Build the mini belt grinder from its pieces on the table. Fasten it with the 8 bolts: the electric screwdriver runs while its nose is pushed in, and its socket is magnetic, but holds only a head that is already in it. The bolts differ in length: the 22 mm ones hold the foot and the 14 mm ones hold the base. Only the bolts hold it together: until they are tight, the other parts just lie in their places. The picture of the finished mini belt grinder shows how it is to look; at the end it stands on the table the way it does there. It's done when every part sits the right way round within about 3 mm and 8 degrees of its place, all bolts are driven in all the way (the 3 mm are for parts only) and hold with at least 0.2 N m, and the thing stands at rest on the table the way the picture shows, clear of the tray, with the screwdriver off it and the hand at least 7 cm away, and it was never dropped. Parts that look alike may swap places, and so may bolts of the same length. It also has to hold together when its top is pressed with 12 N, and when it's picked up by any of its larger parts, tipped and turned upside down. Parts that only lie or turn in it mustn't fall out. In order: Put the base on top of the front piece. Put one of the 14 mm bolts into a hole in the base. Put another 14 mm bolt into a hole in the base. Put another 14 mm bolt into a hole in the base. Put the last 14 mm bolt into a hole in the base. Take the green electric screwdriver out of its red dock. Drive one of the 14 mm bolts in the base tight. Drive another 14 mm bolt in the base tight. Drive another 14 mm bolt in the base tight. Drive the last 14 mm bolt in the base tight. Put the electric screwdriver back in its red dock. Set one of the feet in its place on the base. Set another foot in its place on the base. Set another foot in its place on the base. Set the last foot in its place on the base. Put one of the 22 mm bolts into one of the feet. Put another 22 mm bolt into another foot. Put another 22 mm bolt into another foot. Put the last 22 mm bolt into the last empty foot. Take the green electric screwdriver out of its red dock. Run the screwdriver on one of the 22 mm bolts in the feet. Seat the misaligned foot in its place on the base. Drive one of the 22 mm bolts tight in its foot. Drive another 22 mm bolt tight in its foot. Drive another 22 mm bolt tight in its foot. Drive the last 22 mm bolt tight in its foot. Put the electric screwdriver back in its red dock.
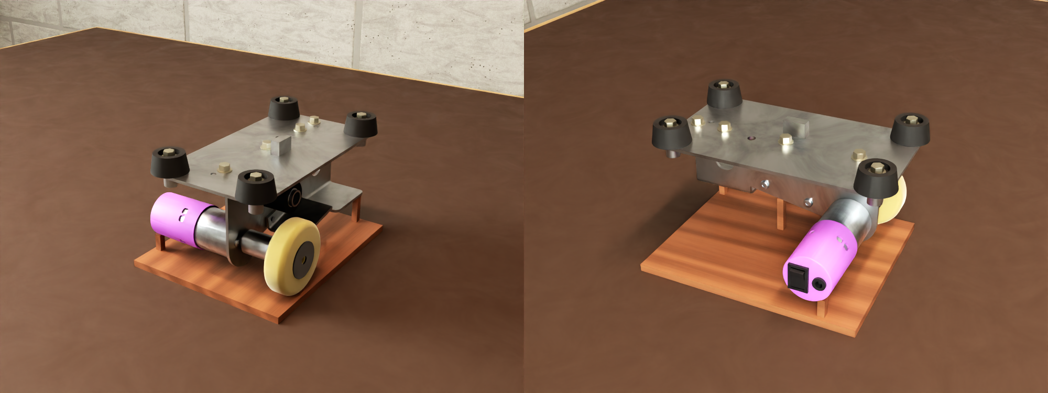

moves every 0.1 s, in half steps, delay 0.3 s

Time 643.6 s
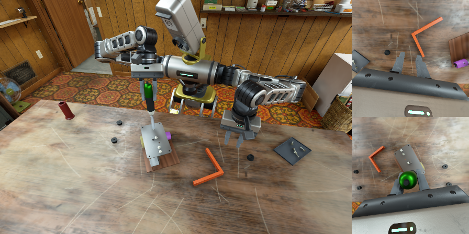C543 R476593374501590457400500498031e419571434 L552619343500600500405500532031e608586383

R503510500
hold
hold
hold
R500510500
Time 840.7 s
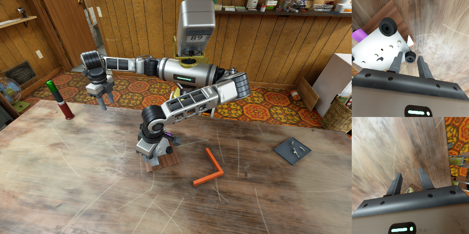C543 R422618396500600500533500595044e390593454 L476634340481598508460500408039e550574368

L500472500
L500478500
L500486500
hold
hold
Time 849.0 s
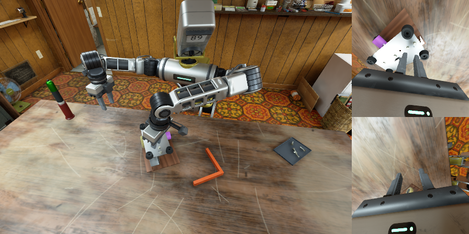C543 R422618396500600500533500595044e390593454 L483628350482598511447500415018e560568369

L592504558502534500500e587502515
L597506553502534498500
L599506549502534498500
L600506543502534500500
L599510537502532500500
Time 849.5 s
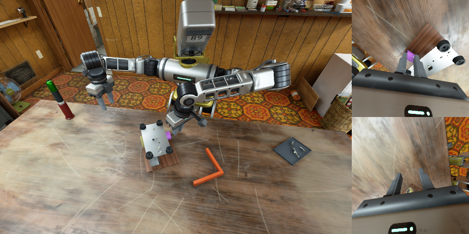C543 R422618396500600500533500595044e390593454 L504629368485598516425499434018e583566372

L599512533502532498500
L604510529502532498500
L608510528502534498500e585548547
L608510524502534498500
L608510522502534498500
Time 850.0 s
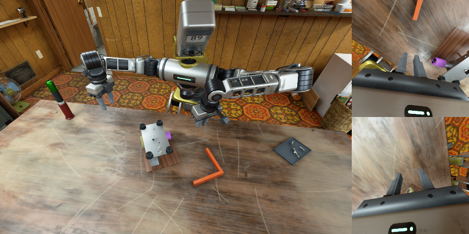C543 R422618396500600500533500595044e390593454 L530631379490597520409499459018e607573379

L611512516502534498500
L613512514502534498500
L611512512502534498500
L589510510500528498500
L552506505500516496500
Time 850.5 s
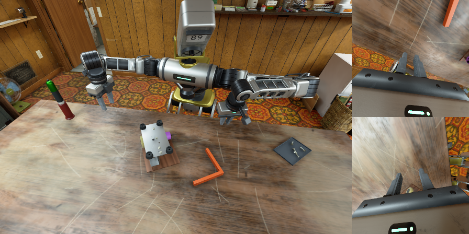C543 R422618396500600500533500595044e390593454 L556633385496597523401499486018e629590394

L524502501500508496500
L514502499502504498500
L512502499502504500500
L512502499500504500500
L514502499500504500500e504498515
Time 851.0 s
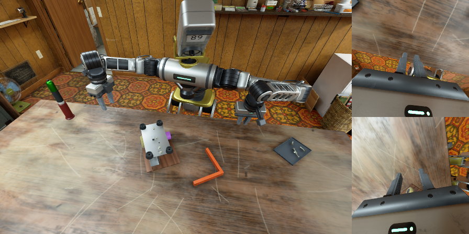C543 R422618396500600500533500595044e390593454 L577636388502597523400500510018e637605407

Re500502500 L514502501500504500500
L514502501500504498500e504490515
Re502508498 L514502499500504498500
L512500499500504500500e504488517
Re500508498 L512502499500504500500
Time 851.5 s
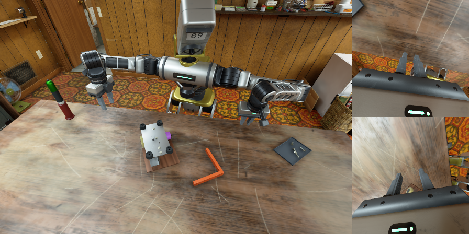C543 R422618396500600500533500595044e390592454 L581636388503597524401499513018e638606410

L512500499500504500500e504488517
Re502508498 L514504501500504500500
L514500501e504490517
Re502508498 L522504500500506500500
L557508498500518500500
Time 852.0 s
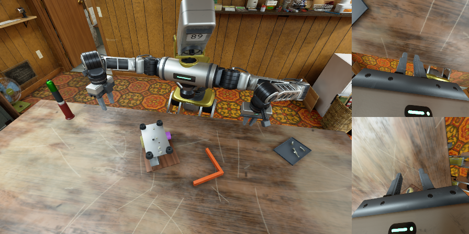C543 R422619396500600500533500595044e390592454 L585637388504597524401500517018e639605413

L591518498502528498500e513480582
L608516491500532498500e509464587
L610520486500534500500e502460575
Re500504498 L609522479500534500500e496452558
L603522475500534498500e490448537
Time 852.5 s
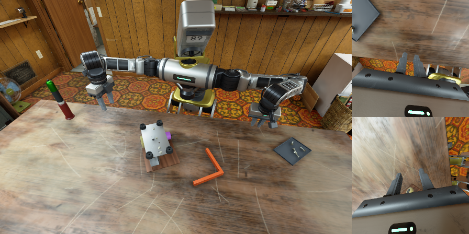C543 R422619396500600500533500595044e390593454 L594638387506597524404500526018e641603425

L594520466500534498500e489450513
L583520459500530500500e490456495
L571526459500526498500
L554530462500522498500
L533526471498514500500
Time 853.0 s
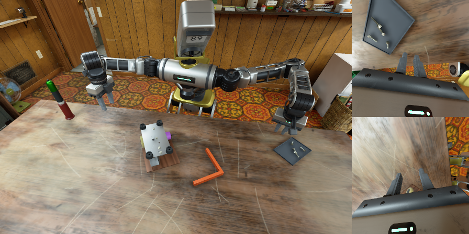C543 R422619396500600500533500595044e390594454 L624644381514597521418500557018e640591438

L516518484498508500500
hold
hold
L500500500
hold
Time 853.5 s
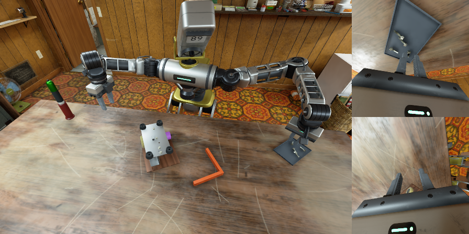C543 R422618396500600500533500595044e390594454 L637650373518597518428500570018e640589433

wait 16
L500502500500500500503
hold
L502506500500500500497
L506512503
L508518503500498500500
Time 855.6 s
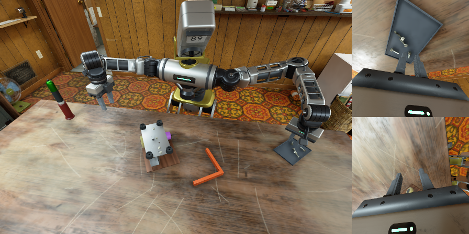C543 R422618396500600500533500595044e390594454 L637650373518597518429500570021e640589433

L506520503
L504520502
L504518504
L504514502
L502510502
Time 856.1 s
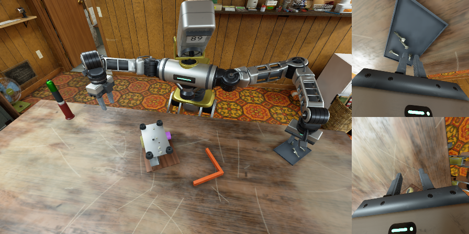C543 R422618396500600500533500595044e390594454 L638654373518597518428500569017e640589433

L502506500
L502504500
hold
L500502500500500500483
hold
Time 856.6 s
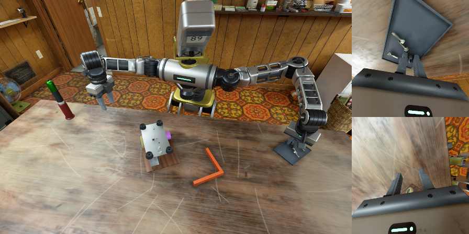C543 R422618396500600500533500595044e390594454 L639657374518597518428500569018e640589433

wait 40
L500500500
L498496500
L492486497498502502500
L487476493495502506500
L469466485489508511500
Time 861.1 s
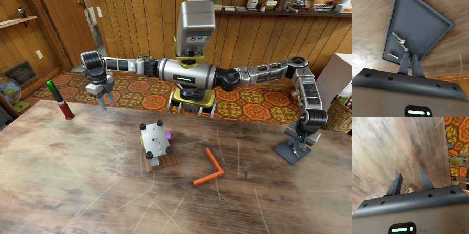C543 R422618396500600500533500595044e390594454 L639657374518597518428500569011e640588433

L448460478480514520500
L426458476471520527500
L414458473468524533500
L401460469468528537500e504526523
L391460466468530541500
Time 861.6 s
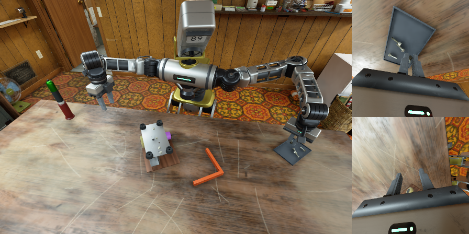C543 R422618396500600500533500595044e390594454 L632650371511599509432501574011e640588437

L385464468471532541500
L383468469476532540500
L382470471480532538500
L382472471482530536500
L384472474486530535500
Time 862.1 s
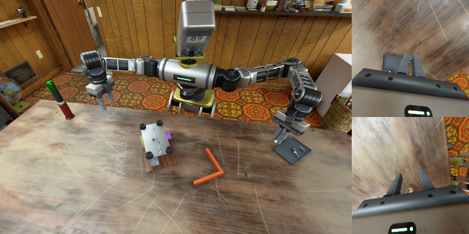C543 R422618396500600500533500595044e390593454 L605639363476595482452505588011e641594441

L386472476488532533500
L388474476491532529500
L388474476493530525500
L390476476495530524500
L390480478498530522500
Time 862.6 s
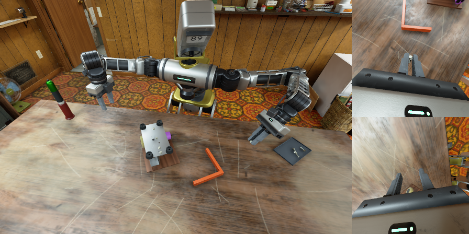C543 R422618396500600500533500595044e390593454 L574631356442579481478507597011e642600428

L390482478498530520500
L392484478500530516500e451516394
L395484481501530512500
L401486481501528510500
L401488481499528508500e425510412
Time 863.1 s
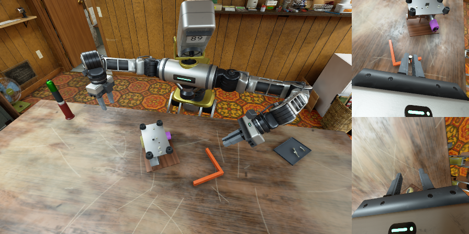C543 R422618396500600500533500595044e390593454 L547626350425566496502508600011e635605402

L399488481499528506500
L409494484500526504500
L427500488502520502500
L453504491500512500500
L475506493500506500500
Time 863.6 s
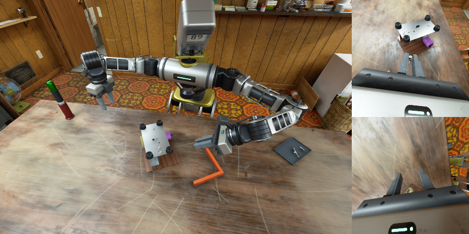C543 R422618396500600500533500595044e390593454 L517622345421558520531509595011e616608377

L490504495
hold
L500500500
hold
hold
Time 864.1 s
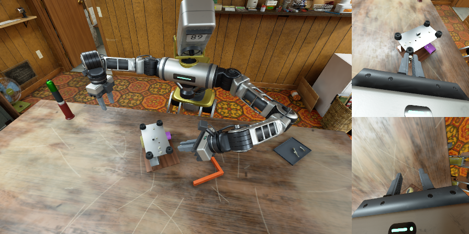C543 R422618396500600500533500595044e390593454 L505622342423557529541509591011e603610368

L500500500500502500500
hold
hold
hold
hold
hold
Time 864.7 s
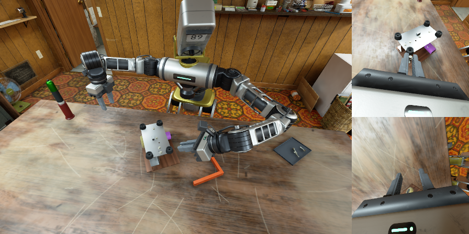C543 R422618396500600500533500595044e390593454 L505622342423557530542509590011e603610368

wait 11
L496500502
L489502505
L479504510
L470506513
L464506514
L460504516e481494490
L464504514
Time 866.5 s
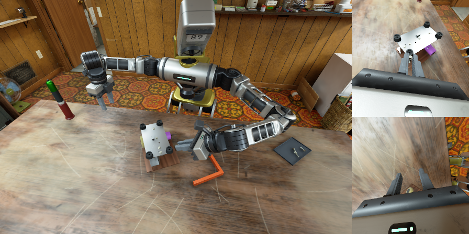C543 R422618396500600500533500595044e390593454 L502623344423557530542509590011e602610368

L475506509
L487510505
L496510502
L500508500
L502506498
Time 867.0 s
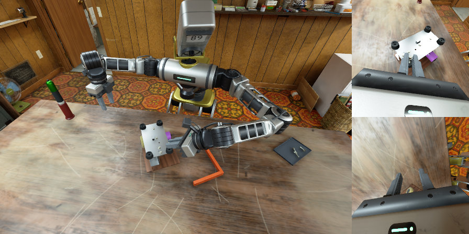C543 R422618396500600500533500595044e390593454 L494625347423557530542509590011e597609365

L502506498
L500504498
L498502500
hold
L498502502
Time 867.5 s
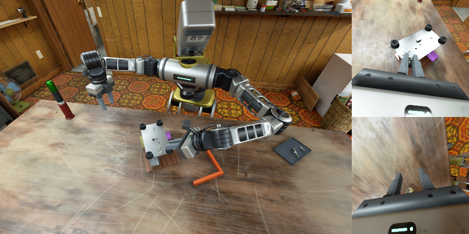C543 R422618396500600500533500595044e390593454 L494626347423557530542509590011e597610365

hold
L496502502
L496504500
hold
L498502502
L500500504
L500500502
L500502498
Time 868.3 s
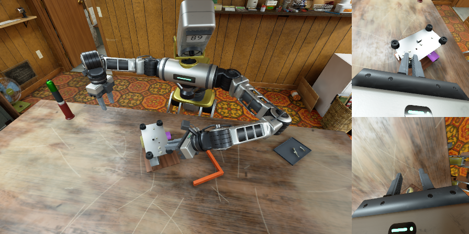C543 R422618396500600500533500595044e390593454 L493627347423557530542509590011e597611365

L502502496
L502502498
hold
hold
hold
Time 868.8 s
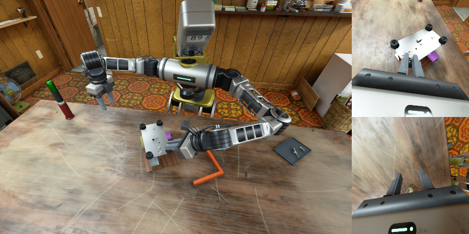C543 R422618396500600500533500595044e390593454 L493627347423557530542509590011e597611365

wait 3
L500500500500500504500
L500500500501500506500
L502500500505500511500
L502500498507500513500
L502502498505500511500
L502504500501500506500
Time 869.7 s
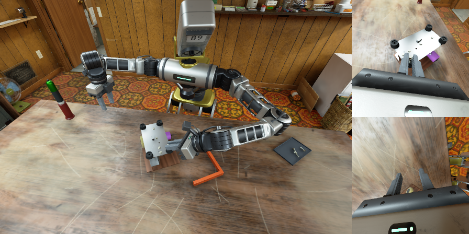C543 R422618396500600500533500595044e390593454 L493627347421554530542510590011e598612366

hold
L500504500500500500514
L500502500500500500507
hold
hold
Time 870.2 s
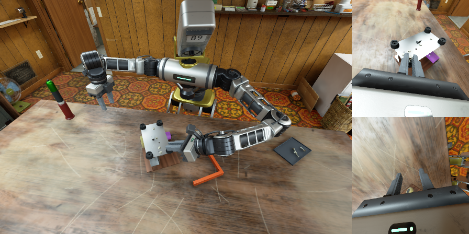C543 R422618396500600500533500595044e390593454 L494628347418548532541510591016e599615367

hold
hold
hold
L500498500
L504492498500500500513
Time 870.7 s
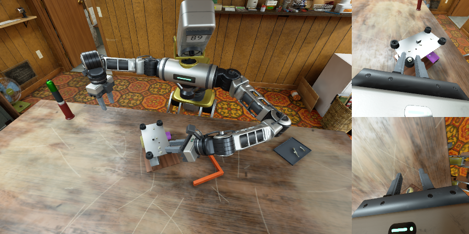C543 R422618396500600500533500595044e390593454 L494628347418548532541510591022e599615367

L511486495
L517482492
L523480490
L527478491
L521484492
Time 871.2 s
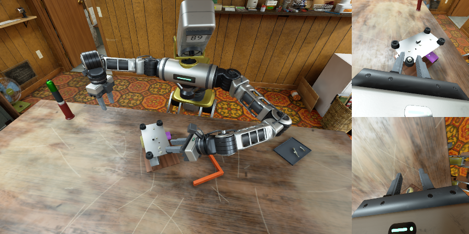C543 R422618396500600500533500595044e390593454 L495626346418548532541510591031e600614367

L515490494
hold
hold
hold
hold
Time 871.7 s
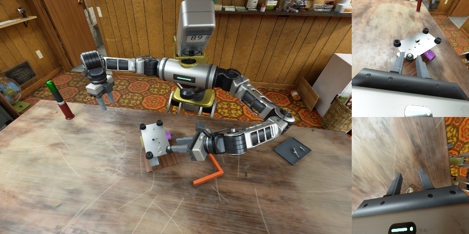C543 R422618396500600500533500595044e390593454 L501622344418548531541510591031e602613368

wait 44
L504500500
L514500503500502500500
L529502507500506500488
L551506513500510498500
L572508520500514498500
L594510526498518496500
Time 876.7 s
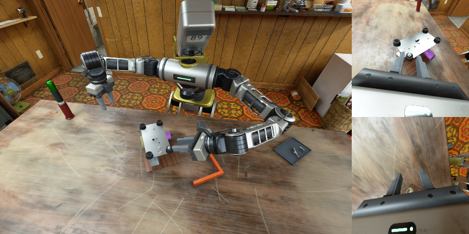C543 R422618396500600500533500595044e390593454 L502622344418548532541510590031e603613368

L608512528497520494500
L608512528497520494500
L604512525495522491500e544484537
Re500496502 L608514526493522489500
L612512526491522487500e538486540
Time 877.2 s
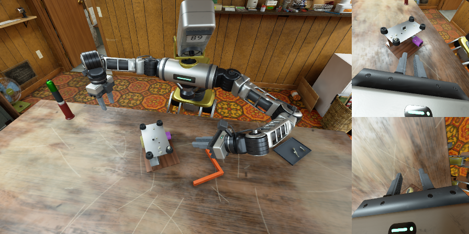C543 R422618396500600500533500595044e390593454 L522624350424551541553510584019e614613376

L608512526488522485500
L604516521486520482500
L608514522484522482500
L616518524480522480500
L618520523476522479500
